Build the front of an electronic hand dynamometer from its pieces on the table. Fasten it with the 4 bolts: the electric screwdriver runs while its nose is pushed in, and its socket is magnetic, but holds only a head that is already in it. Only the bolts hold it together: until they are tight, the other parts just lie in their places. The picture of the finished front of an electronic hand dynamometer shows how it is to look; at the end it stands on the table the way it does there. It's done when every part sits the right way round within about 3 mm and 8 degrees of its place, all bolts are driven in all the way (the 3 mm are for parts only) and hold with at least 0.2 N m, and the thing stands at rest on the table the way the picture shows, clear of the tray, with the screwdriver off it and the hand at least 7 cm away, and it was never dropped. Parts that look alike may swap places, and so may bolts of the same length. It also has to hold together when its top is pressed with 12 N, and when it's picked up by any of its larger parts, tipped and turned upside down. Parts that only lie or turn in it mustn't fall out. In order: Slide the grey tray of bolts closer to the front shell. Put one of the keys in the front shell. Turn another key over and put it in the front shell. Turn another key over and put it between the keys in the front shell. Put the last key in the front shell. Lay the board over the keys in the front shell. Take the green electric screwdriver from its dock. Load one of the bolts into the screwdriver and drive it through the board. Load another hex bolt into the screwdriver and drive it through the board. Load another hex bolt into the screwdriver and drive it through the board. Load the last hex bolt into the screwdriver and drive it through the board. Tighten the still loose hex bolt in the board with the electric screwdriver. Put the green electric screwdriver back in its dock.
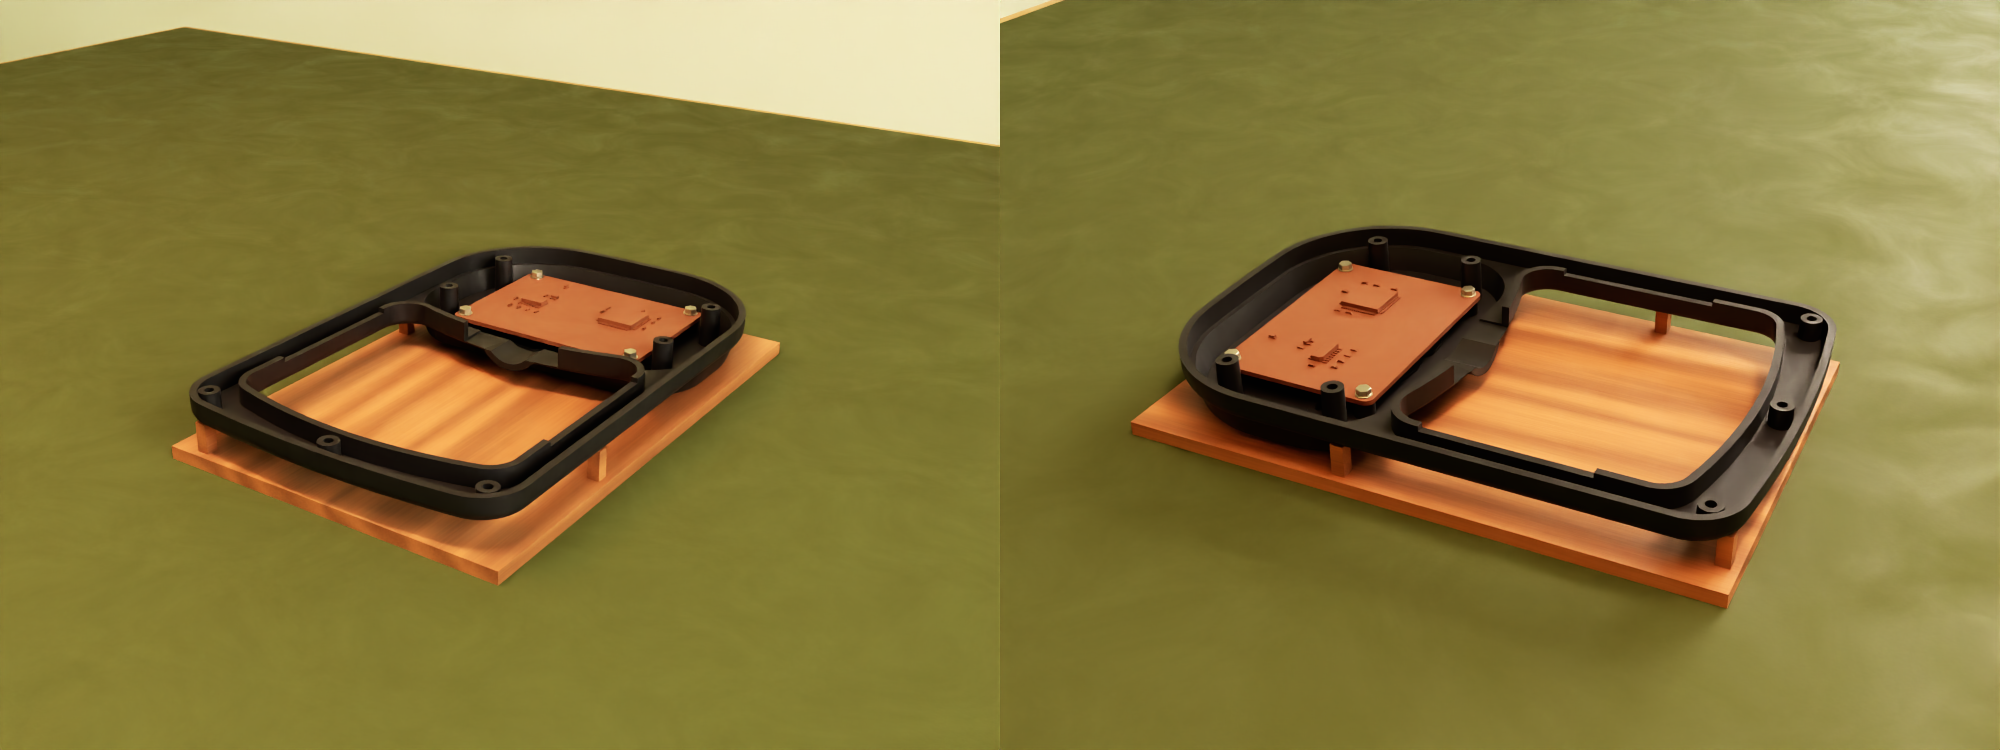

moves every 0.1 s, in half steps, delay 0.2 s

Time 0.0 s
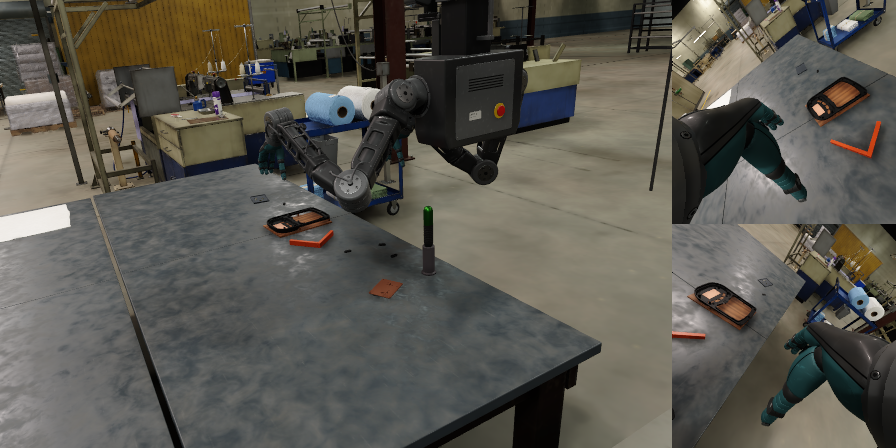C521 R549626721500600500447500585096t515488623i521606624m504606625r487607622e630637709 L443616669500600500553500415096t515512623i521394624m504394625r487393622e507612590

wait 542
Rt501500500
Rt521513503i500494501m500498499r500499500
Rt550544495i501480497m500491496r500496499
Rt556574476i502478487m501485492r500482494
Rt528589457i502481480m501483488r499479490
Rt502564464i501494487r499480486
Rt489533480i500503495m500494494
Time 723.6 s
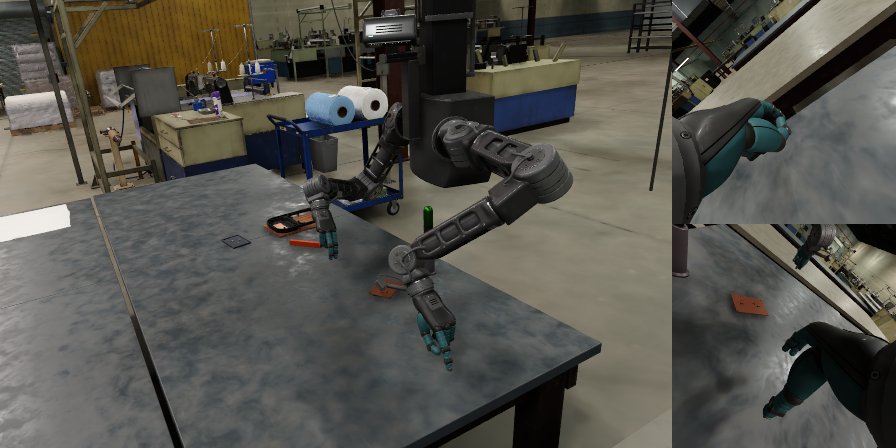C521 R486677635496600494527495404090t515495624i523599625m506599625r490540566e523654734 L548681492505600491452510587000t533422595i529390621m505460564r490462559e608585510

R566494427500462500500t500501500m500499500
R567496429500462500500m500499500
R565498429502462500500i500499500m500499500
R566498427500462500500m500499500
R566496427500462500500t500501500m500499500e496494416
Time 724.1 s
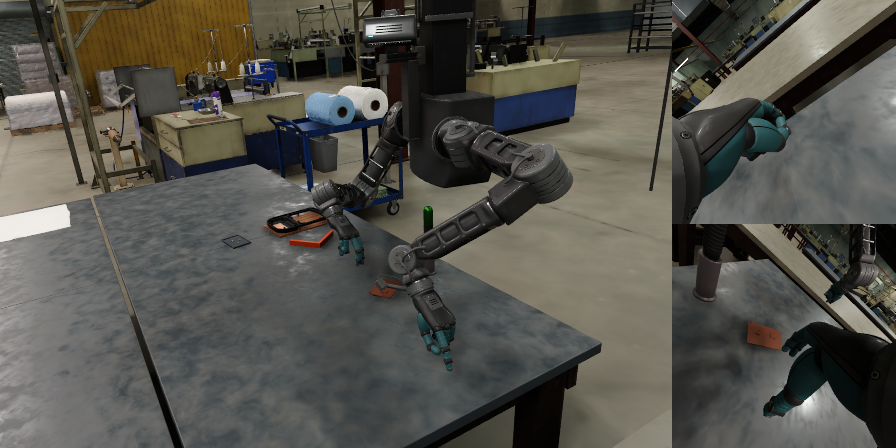C521 R504676616498600495558497419087t515496624i523598625m506598625r490540566e517654716 L548681492505600491452510587000t533422595i529390621m505460564r490462559e608585510

R561494431500464500500m500499500
R557494435502468500500
R546496448502474500500e491480440
R534498464500480500500e482478461
R519500483
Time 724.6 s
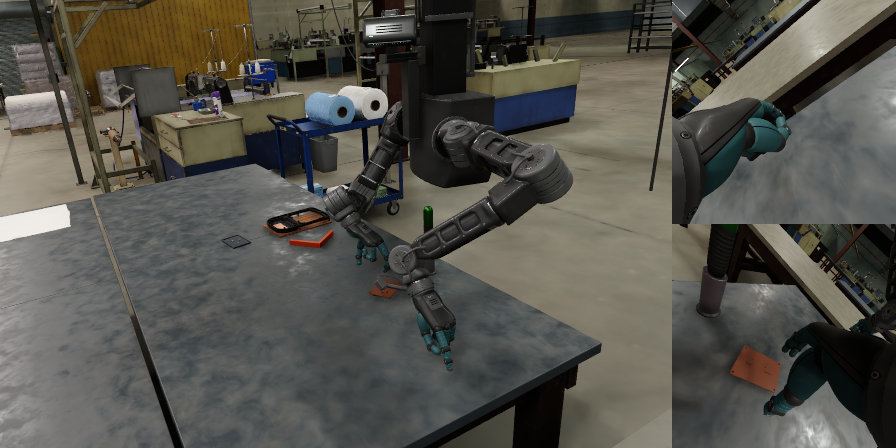C521 R520675598500600496581498442085t515497625i523597625m506597625r490540566e515651695 L548681492505600491452510587000t533422595i529390621m505460564r490462559e608585510

hold
R502500500
hold
hold
hold
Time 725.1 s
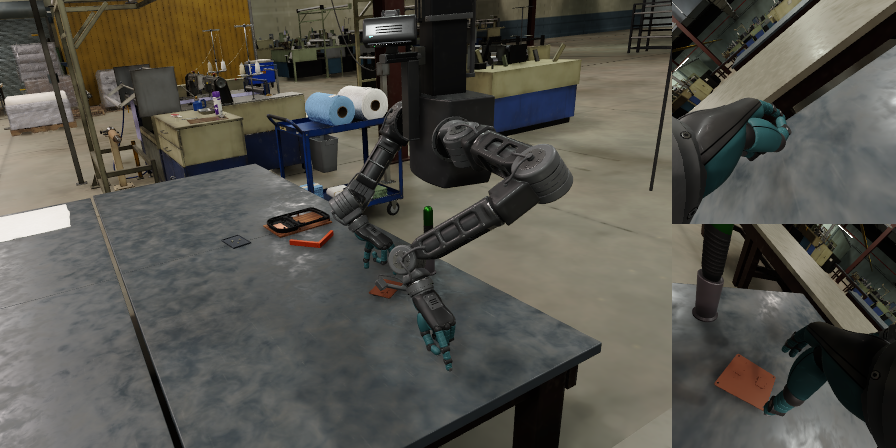C521 R525675593500600496586498449085t515497624i523597625m506597625r490540566e513649689 L548681492505600491452510587000t533422595i529390621m505460564r490462559e608585510

hold
hold
hold
R500500500500498500500
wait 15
R502510502
R506526508
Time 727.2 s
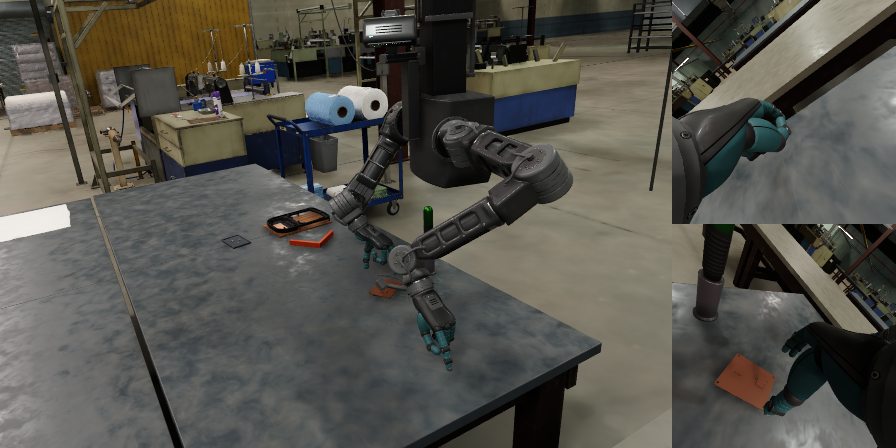C521 R525675593500600496587498450085t515497624i523597625m506597625r490540566e513649689 L548681492505600491452510587000t533422595i529390621m505460564r490462559e608585510

R511544517
R517558521
R517558521500500498500
R513548515
R506538510
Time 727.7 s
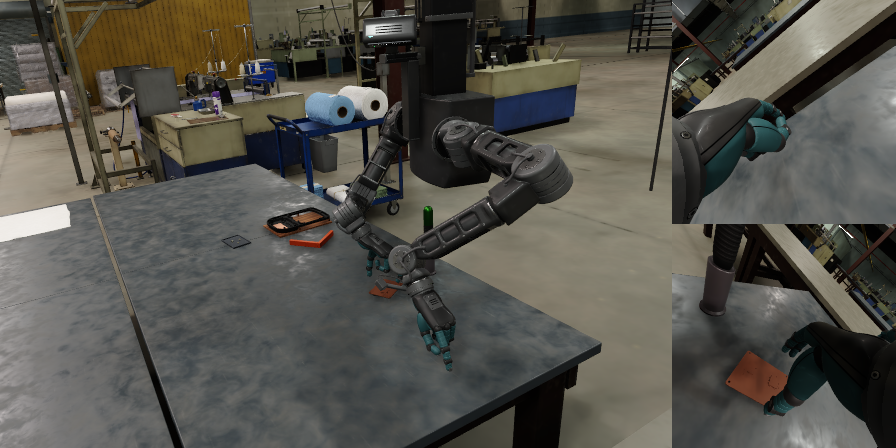C521 R527684596500600496587498450085t515497624i523597625m506597625r490540566e515651693 L548681492505600492452510587000t533422595i529390621m505460564r490462559e608585510

R502530504
R500520502
hold
hold
hold
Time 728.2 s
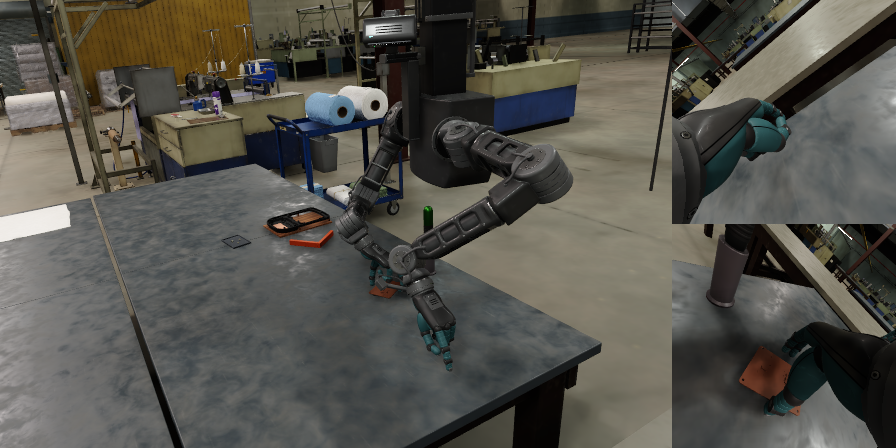C521 R529692598501600496587497450085t515497624i523597625m506597625r490540566e518654697 L548681492505600491452510587000t533422595i529390621m505460564r490462559e608585510

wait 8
R498502500
R496502500
R496502500
R496504500
R498504502
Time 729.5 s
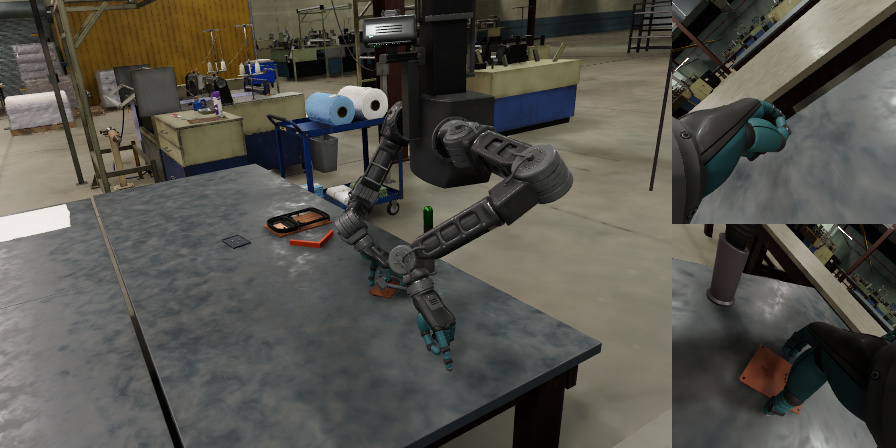C521 R528693598501600496587497450085t515497624i523597625m506597625r490540566e517654697 L548681492505600491452510587000t533422595i529390621m505460564r490462559e608585510

R500504502
R500504502
R500506500
R500506500
R500506500
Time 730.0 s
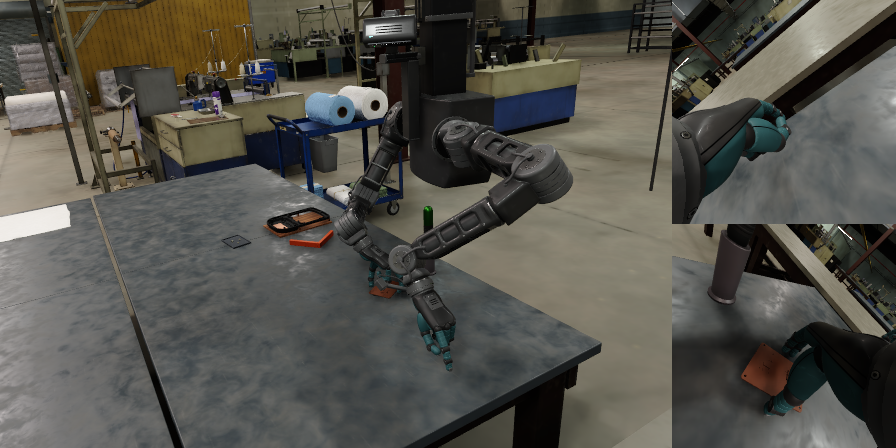C521 R528694598501600496587497450085t515497624i523597625m506597625r490540566e518654697 L548681492505600491452510587000t533422595i529390621m505460564r490462559e608585510

R500500500
hold
hold
hold
hold
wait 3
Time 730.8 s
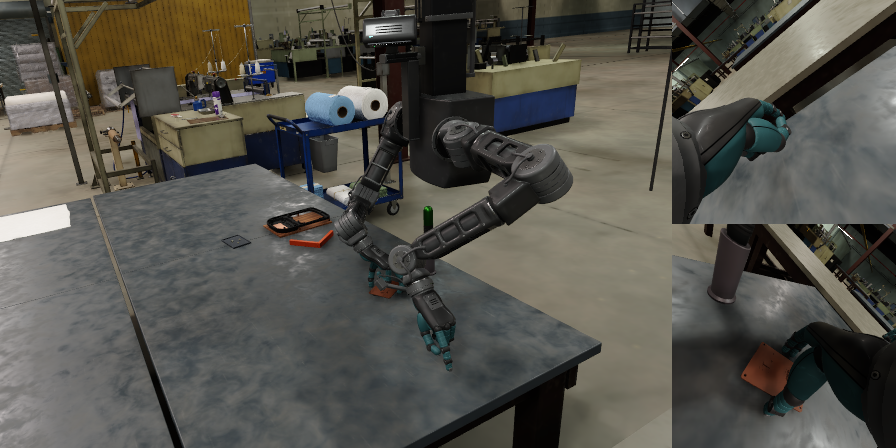C521 R528694598501600496587497450085t515497624i523597625m506597625r490540566e518654697 L548681492505600491452510587000t533422595i529390621m505460564r490462559e608585510

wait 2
Rt500505500i500497500m500497500r500500499
R500502502t500510501i500495501m500495500r500500497
Rt500515501i500493501m500493500
R502504500t500516501i500493501m500493500r500500497
Ri500494500m500494500r500500497
Rt501509500
Rr500501497
Rt501510500
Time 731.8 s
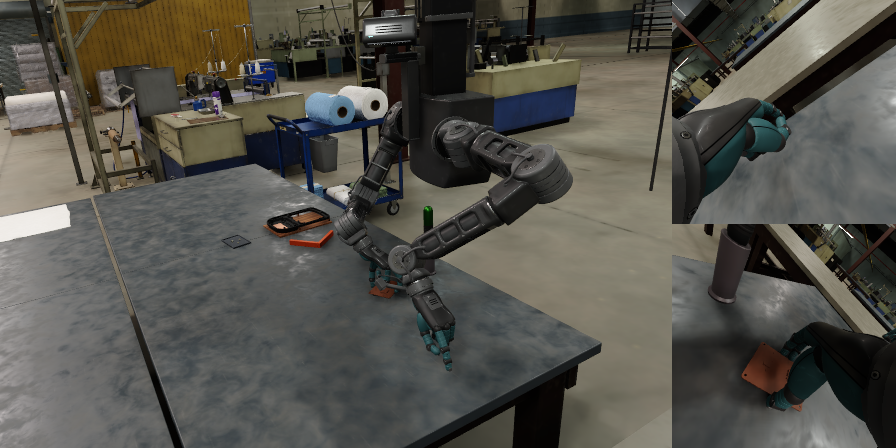C521 R528694598500600496587498450068t515506625i523589626m506588625r490540562e517654697 L547681492505600491452510587000t533422595i529390621m505460564r490462559e608585510

Ri500496500m500497500r500501498
Rr500501498
Rt500509500
Rt500506500i500499500m500499500r500501500
Rr500500501
Ri500498500r500500502
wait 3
Rr500499501
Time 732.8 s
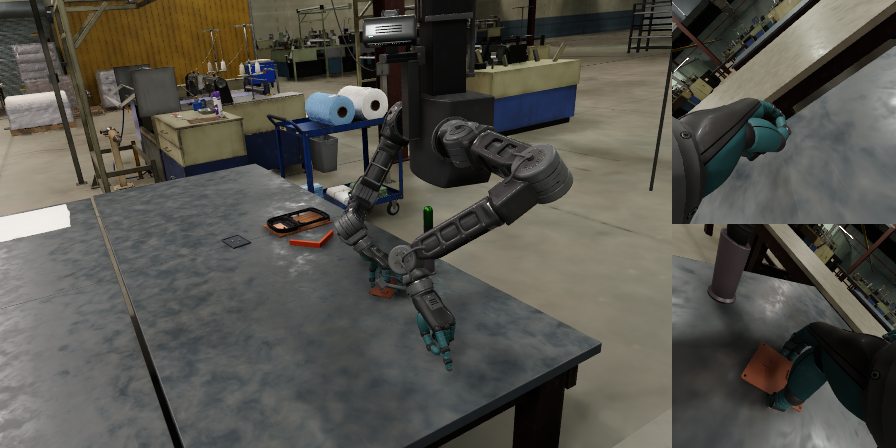C521 R528694598500600496587497450068t515506625i524588626m506587625r490541560e517654697 L547681492505600491452510587000t533422595i529390621m505460564r490462559e608585510

R502504500
R502502500
R502500500
R502498500
R500496500
R500494500t501507500i500497500m500498500
R500492500t500507500i500496500m500497500
R500488500t500507499i500496499m500494499r500501499
R500486500t500508499i500496500m500493499r500501498
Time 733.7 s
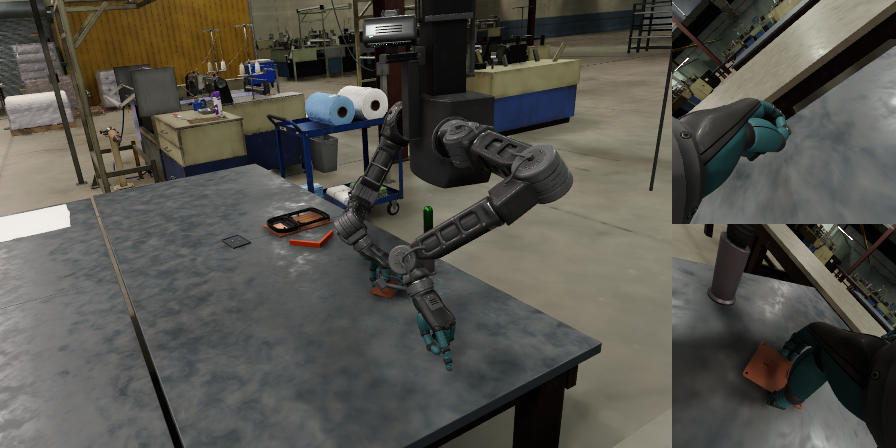C521 R528693598501600496587497450063t515509625i524587626m506588626r490541560e517654697 L548681492505600491452510587000t533422595i529390621m505460564r490462559e608585510

Rt500510499i500496500m500490499
Rt500512499i500495500m500488498r500501498
Rt500514499i500495499m500487498r500501498
Ri500496500m500486498r500501498
Rt500514499
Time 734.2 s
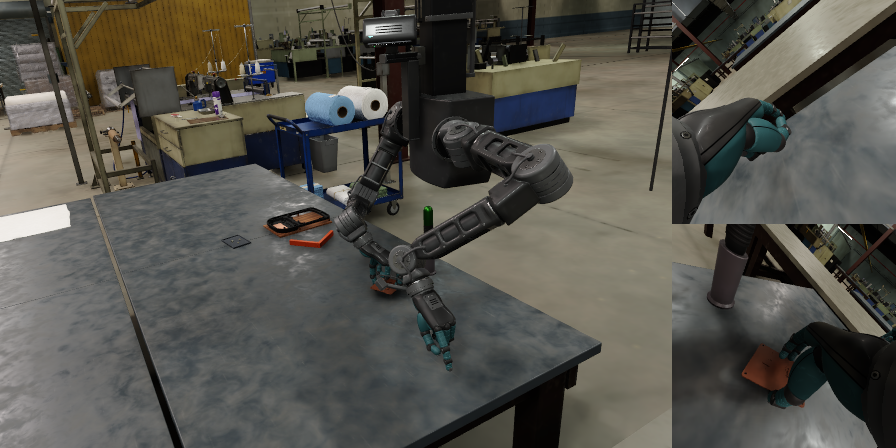C521 R528691598501600496587497450058t515511625i524580626m506588626r490542558e517653697 L548681492505600491452510587000t533422595i529390621m505460564r490462559e608585510

hold
Rr500500499
hold
hold
hold
hold
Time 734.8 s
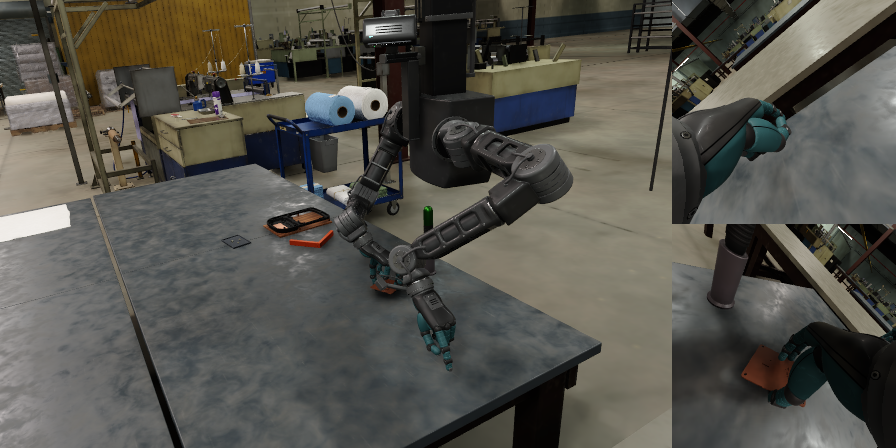C521 R528691598501600496587497450056t515511625i524577626m506588626r490543556e517653697 L548681492505600491452510587000t533422595i529390621m505460564r490462559e608585510

hold
hold
hold
hold
hold
hold
hold
hold
hold
hold
hold
hold
hold
hold
hold
hold
hold
hold
hold
hold
hold
hold
hold
hold
hold
hold
hold
hold
Ri500499499
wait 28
Rm500486497
hold
hold
hold
hold
hold
hold
R500486500
R500466500
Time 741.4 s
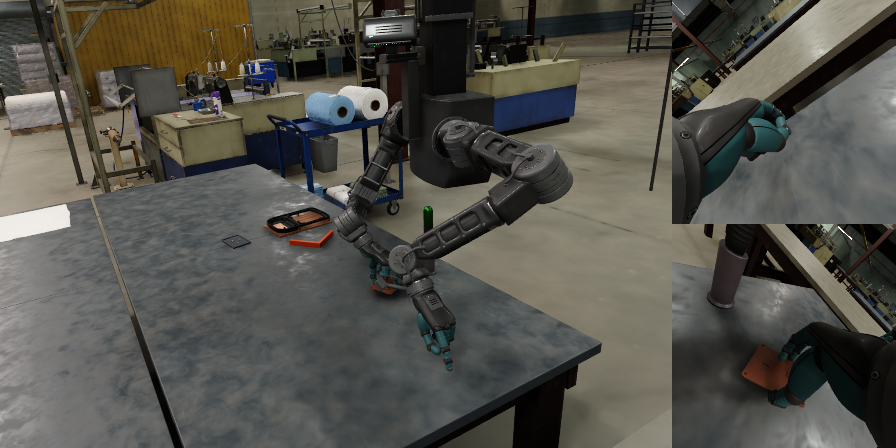C521 R528691598501600496587497450056t515511625i524575625m506588626r490543556e517653697 L548681492505600491452510587000t533422595i529390621m505460564r490462559e608585510

R496450506
R491444516500502500500
R478454533502510500500
R463470552504522500500
R455486566504530498500
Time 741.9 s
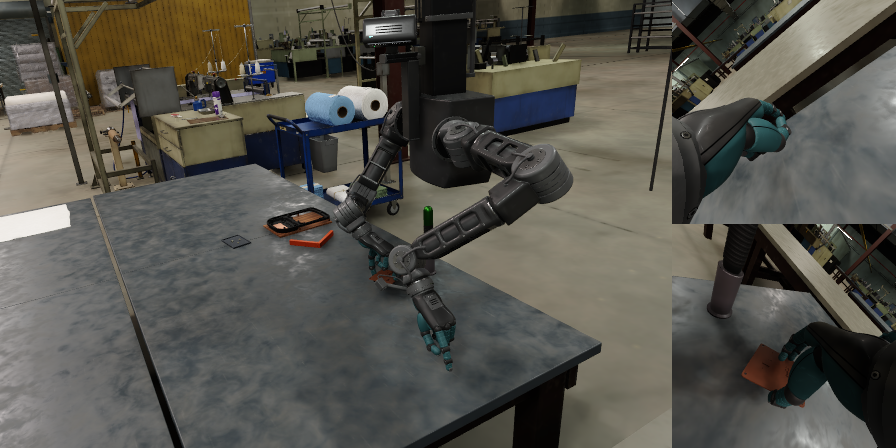C521 R527682600501600495586497450056t515511625i524575625m506588626r490543556e515652697 L548681492505600491452510587000t533422595i529390621m505460564r490462559e608585510

R453494572502532498500
R453498572502530500500
R451500572504530500500
R450498574504530500500
R450498574502530498500
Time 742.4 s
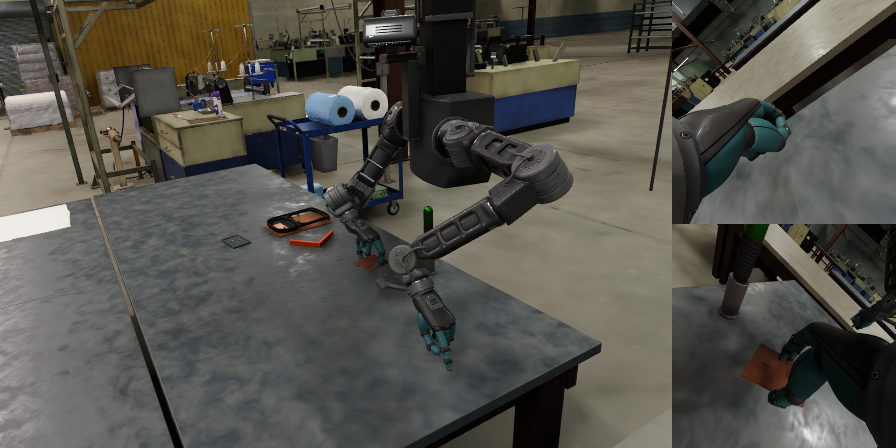C521 R516677616500600497572498430056t515511625i524576625m506588626r490543556e514653716 L548681492505600492452510587000t533422595i529390621m505460564r490462559e608585510

R452498574502530498500
R452500576504528500500e523490571
R452500574504528500500
R453500572504530500500
R453500570502530500500
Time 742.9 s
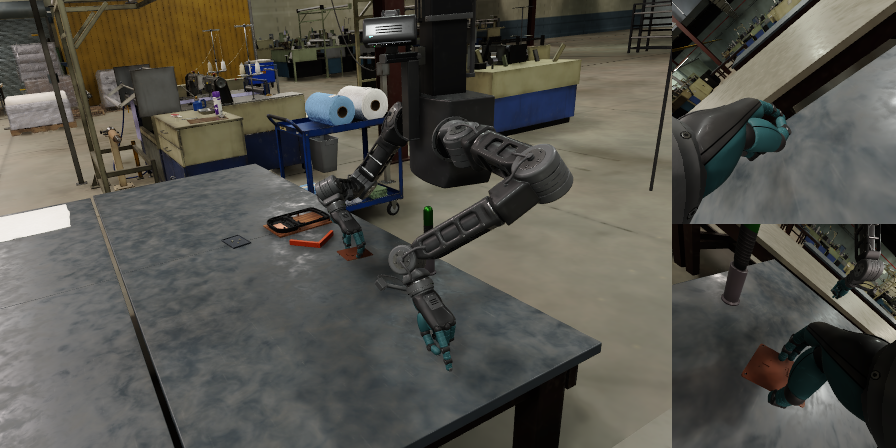C521 R503677636501600500550500414056t515511625i524576625m506588626r490543556e518651736 L548681492505600492452510587000t533422595i529390621m505460564r490462559e608585510

R451500572502530500500
R450500574502530498500
R452500574504530500500
R452500574504530500500
R454498576504528500500
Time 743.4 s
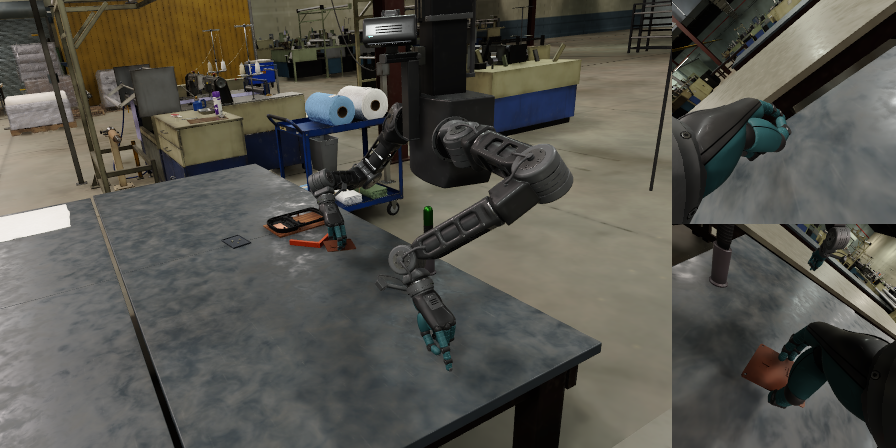C521 R491677655502600502525501403056t515511625i524576625m506588626r490543556e524645753 L548681492505600492452510587000t533422595i529390621m505460564r490462559e608585510

R454498576502528500500
R452500576502530500500
R452502576502530500500
R452500574504530498500e522472533
R450500574504530498500
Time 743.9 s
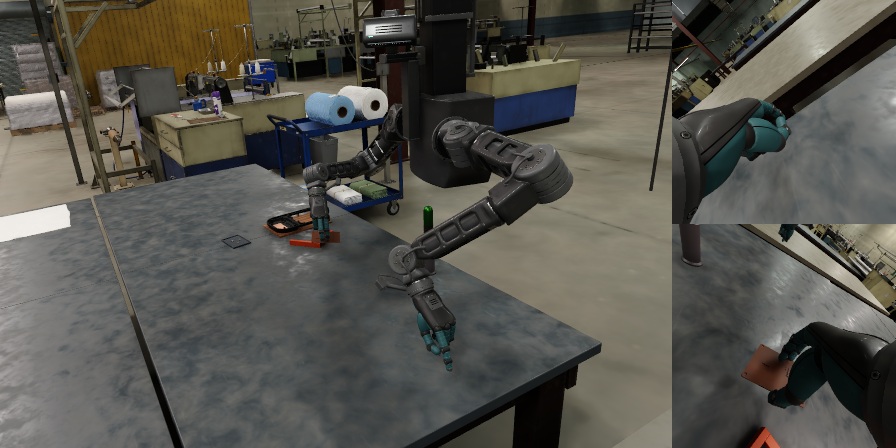C521 R479677675502600504498504400056t515511625i524576625m506588626r490543556e530636767 L548681492505600492452510587000t533422595i529390621m505460564r490462559e608585510

R449498572502530500500
R448498574502530500500
R448496576504530500500
R448498576504530500500
R449500572504530500500
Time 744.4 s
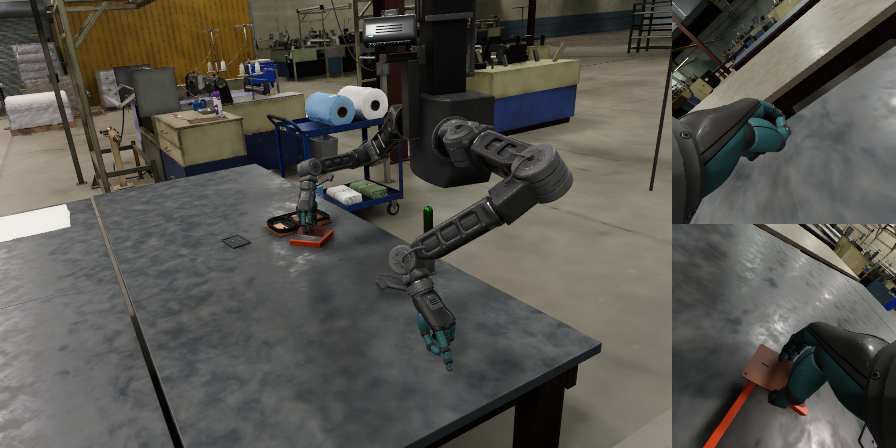C521 R466677694505600505471506404056t515511625i524576625m506588626r490543556e535628774 L548681492505600492452510587000t533422595i529390621m505460564r490462559e608585510

R453502570504530500500
R455502570502530500500
R455502572502528500500
R452498574504528500500
R450498576504530500500
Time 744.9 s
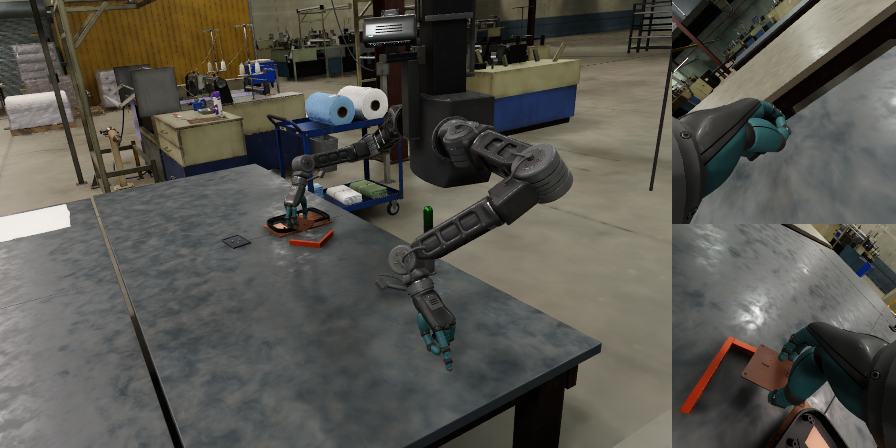C521 R453677713507600506447509416056t515511625i524576625m506588626r490543556e537623778 L548681492505600491452510587000t533422595i529390621m505460564r490462559e608585510

R450498578504530500500
R450500578502530500500
R450502576502532500500
R455512566504528500500
R463526556504522500500
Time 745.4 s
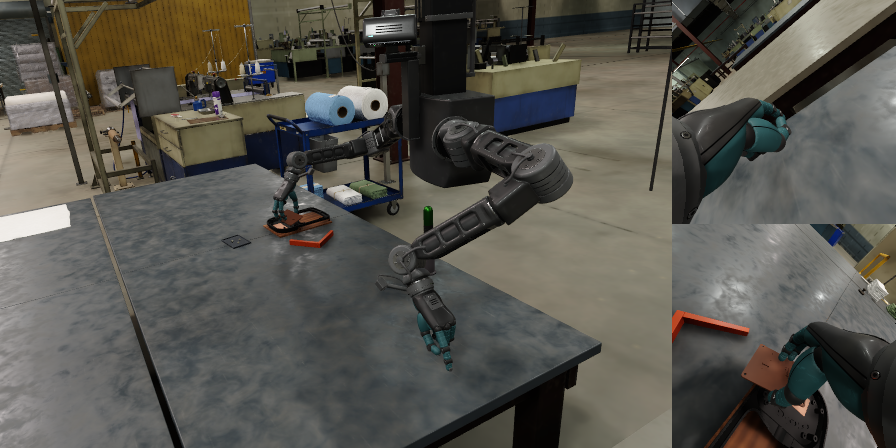C521 R440677733509599506426511433056t515511625i524576625m506588626r490543556e536621779 L548681492505600491452510587000t533422595i529390621m505460564r490462559e608585510

R476538537502514500500
R491540516
R500530502
hold
hold
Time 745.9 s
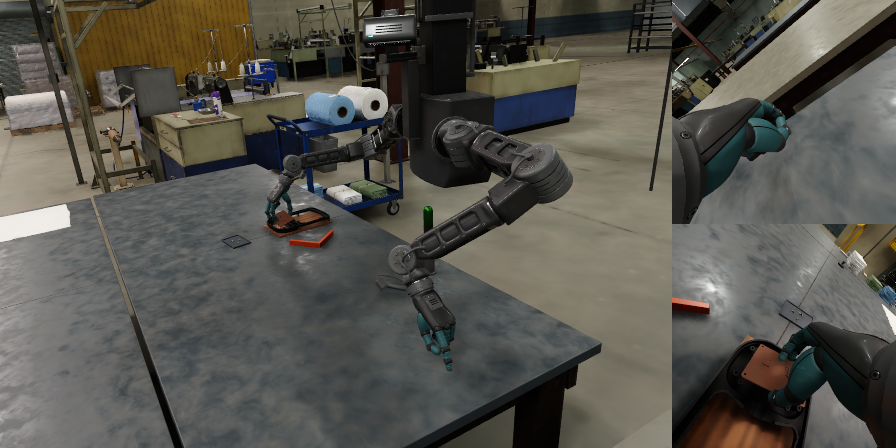C521 R433683746510599506416512447056t515511625i524576625m506588626r490543556e534624777 L548681492505600491452510587000t533422595i529390621m505460564r490462559e608585510

hold
hold
R500500500
hold
hold
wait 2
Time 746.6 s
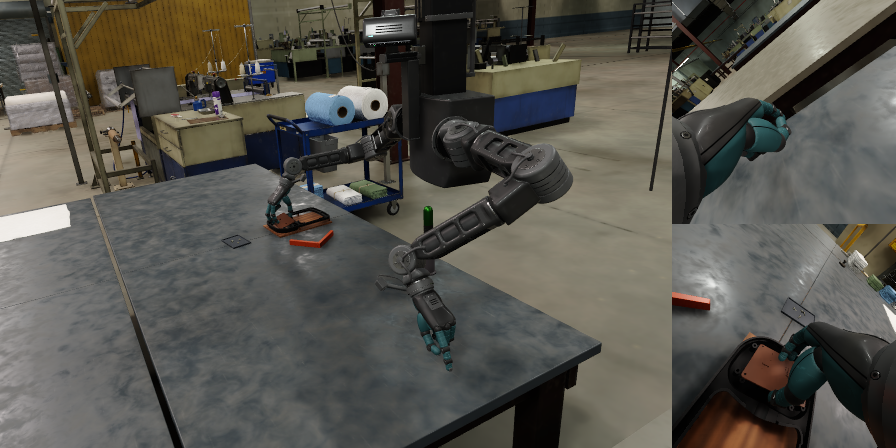C521 R433685746510599506416512447056t515511625i524576625m506588626r490543556e534624776 L548681492505600491452510587000t533422595i529390621m505460564r490462559e608585510

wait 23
R500502502496500506500
R504506506489500516500
R506510508489500518500
R506510506491500514500
R500508502
R498508500
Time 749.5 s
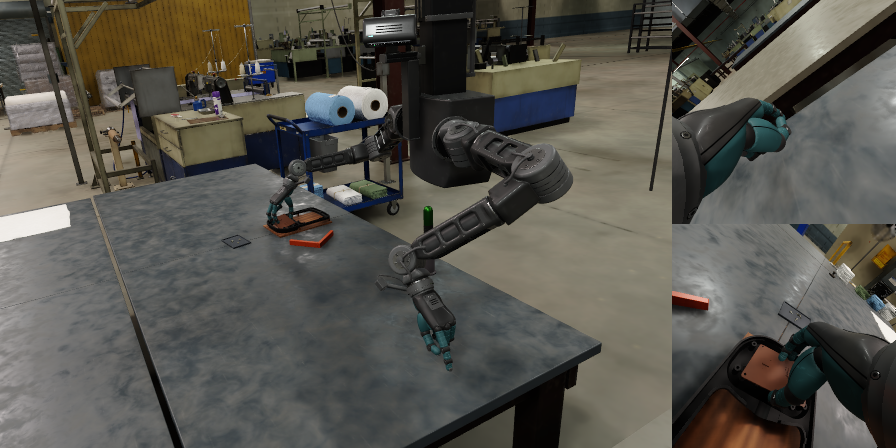C521 R433687747501600500416501447056t515511625i524576625m506588626r490543556e538625777 L548681492505600492452510587000t533422595i529390621m505460564r490462559e608585510

R498506500
hold
hold
hold
hold
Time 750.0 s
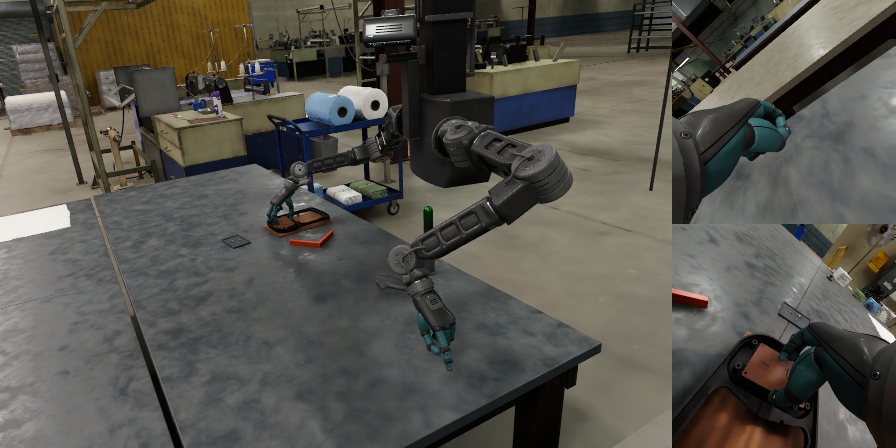C521 R433688747499600499416499447056t515511625i524576625m506588626r490543556e540626777 L548681492505600491452510587000t533422595i529390621m505460564r490462559e608585510

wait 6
R500502500
hold
hold
hold
R500502500
R500504500
